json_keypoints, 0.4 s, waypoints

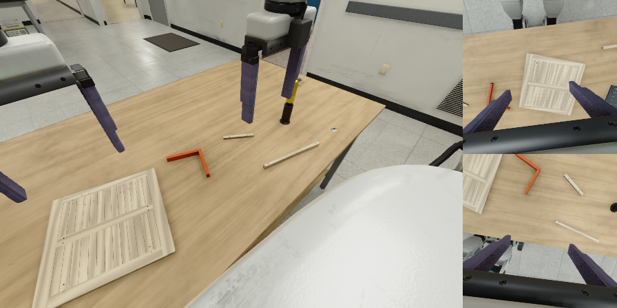R 376 -342 315, 0 0 -100, 11 -99 0, 128. L 439 28 313, 0 0 -100, -11 99 0, 128. Base. Head -38 46. Camera 134 -49 540, 55 -43 -72, -61 -79 0
{"right": {"points": [375.6, -342.7, 434.9, 368.2, -268.8, 315.0, 384.0, -416.0, 314.7]}, "left": {"points": [439.9, 27.3, 433.3, 431.1, 101.1, 313.5, 447.6, -46.0, 313.2]}, "base": [0.0, 0.0, 0.000], "head": [-0.662, 0.804]}

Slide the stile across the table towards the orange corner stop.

{"right": {"points": [358.8, -360.9, 434.9, 355.0, -286.8, 315.0, 363.4, -434.6, 314.8]}, "left": {"points": [440.2, 7.3, 433.9, 435.1, 81.2, 313.9, 444.1, -66.5, 313.8]}, "base": [6.4, -0.1, 0.107]}
